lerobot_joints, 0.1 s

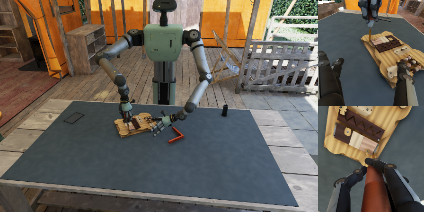R joints 71 40 -90 86 -76 -14 76, 537 -243 135, 0 -1 -100, 52 85 -1, 27, tips 0 -17 144, 23 -5 144, 0 28 148, -23 -2 145. L joints 41 21 -67 57 -45 27 105, 531 -48 85, 0 -91 -42, -100 0 0, 126, tips 0 76 145, 23 -102 130, 0 -74 147, -23 -102 129. Torso joints 860. Base. Camera 1747 93 987, -85 -7 -52, -8 100 0
{"right_j1.pos": 70.6, "right_j2.pos": 39.7, "right_j3.pos": -90.2, "right_j4.pos": 85.5, "right_j5.pos": -76.2, "right_j6.pos": -14.4, "right_j7.pos": 75.6, "right_grip.pos": 21, "right_thumb_x.pos": 0.0, "right_thumb_y.pos": -17.2, "right_thumb_z.pos": 144.2, "right_index_x.pos": 23.0, "right_index_y.pos": -5.0, "right_index_z.pos": 144.0, "right_middle_x.pos": 0.0, "right_middle_y.pos": 27.6, "right_middle_z.pos": 148.5, "right_ring_x.pos": -23.0, "right_ring_y.pos": -2.0, "right_ring_z.pos": 144.5, "left_j1.pos": 41.0, "left_j2.pos": 21.5, "left_j3.pos": -67.4, "left_j4.pos": 57.2, "left_j5.pos": -44.6, "left_j6.pos": 26.8, "left_j7.pos": 105.1, "left_grip.pos": 100, "left_thumb_x.pos": 0.0, "left_thumb_y.pos": 76.1, "left_thumb_z.pos": 145.4, "left_index_x.pos": 23.0, "left_index_y.pos": -101.9, "left_index_z.pos": 129.9, "left_middle_x.pos": 0.0, "left_middle_y.pos": -73.8, "left_middle_z.pos": 146.8, "left_ring_x.pos": -23.0, "left_ring_y.pos": -102.5, "left_ring_z.pos": 129.0, "t1.pos": 859.6, "forward.pos": 0.0, "left.pos": 0.0, "turn_left.pos": 0.0}

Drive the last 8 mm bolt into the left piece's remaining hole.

{"right_j1.pos": 70.8, "right_j2.pos": 39.8, "right_j3.pos": -90.9, "right_j4.pos": 85.1, "right_j5.pos": -75.8, "right_j6.pos": -12.9, "right_j7.pos": 74.8, "right_grip.pos": 9, "right_thumb_x.pos": 0.0, "right_thumb_y.pos": 2.3, "right_thumb_z.pos": 134.7, "right_index_x.pos": 23.0, "right_index_y.pos": -13.5, "right_index_z.pos": 138.9, "right_middle_x.pos": 0.0, "right_middle_y.pos": 9.6, "right_middle_z.pos": 144.0, "right_ring_x.pos": -23.0, "right_ring_y.pos": -4.0, "right_ring_z.pos": 143.0, "left_j1.pos": 41.1, "left_j2.pos": 21.2, "left_j3.pos": -67.6, "left_j4.pos": 56.5, "left_j5.pos": -44.5, "left_j6.pos": 27.2, "left_j7.pos": 104.8, "left_grip.pos": 100, "left_thumb_x.pos": 0.0, "left_thumb_y.pos": 76.1, "left_thumb_z.pos": 145.4, "left_index_x.pos": 23.0, "left_index_y.pos": -103.3, "left_index_z.pos": 128.3, "left_middle_x.pos": 0.0, "left_middle_y.pos": -73.8, "left_middle_z.pos": 146.8, "left_ring_x.pos": -23.0, "left_ring_y.pos": -102.5, "left_ring_z.pos": 129.0, "t1.pos": 862.2, "forward.pos": 0.0, "left.pos": 0.1, "turn_left.pos": 0.0}
